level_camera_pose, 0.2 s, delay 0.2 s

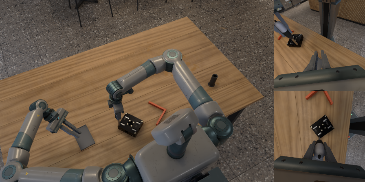R -102 1223 667, 0 100 0, 29 0 -96, 35. L -318 1221 542, 64 73 -23, -32 -2 -95, 15. Base. Camera 1403, 1 83 56, 100 -1 0
R475806417500600500529500404035 L421805385564573477468498405015 B500500500

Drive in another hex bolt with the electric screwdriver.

R475807417499600500529500404025 L420805385564573477468498405015
